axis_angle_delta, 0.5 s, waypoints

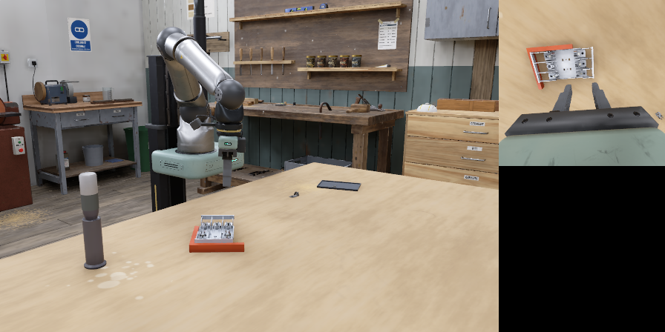R 516 -361 141, -5 -2 -100, -63 77 1, 39. Base. Camera 1267 -1221 430, -60 77 -22, 79 62 0

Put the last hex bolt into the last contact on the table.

position: 0.1 0.0 4.2; rotation: 0.28 0.96 -0.03 0.3
base: 0.0 0.0 0.0
